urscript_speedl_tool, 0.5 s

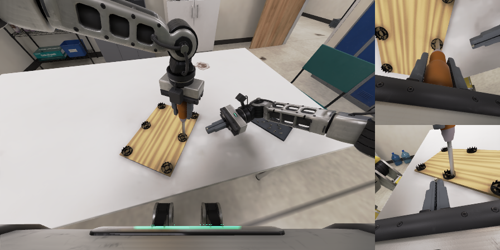R 84 387 280, -92 21 -33, -34 0 94, 2. L -16 303 287, 0 100 -1, 92 0 -39, 37. Base. Head 0 52. Camera 448, 0 79 62, 100 0 0

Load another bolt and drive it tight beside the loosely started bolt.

speedl(in_tool([0.000, 0.000, 0.000, 0.00, 0.00, 0.00]), a=5) # right
rq_move(255) # right
speedl(in_tool([-0.003, 0.001, 0.002, 0.00, 0.00, 0.00]), a=5) # left
rq_move(193) # left
set_base([0.000, 0.000, 0.000])
set_head([0.00, 0.00])
